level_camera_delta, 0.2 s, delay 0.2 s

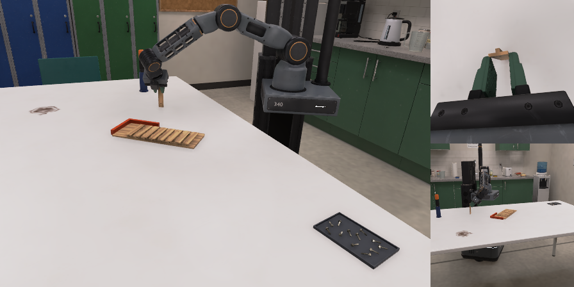R -235 373 1412, 5 75 66, 100 0 -8, 22. Base. Camera 469, 1 41 91, 100 -3 0

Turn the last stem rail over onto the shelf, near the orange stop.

R499478497498500500497 B500500500
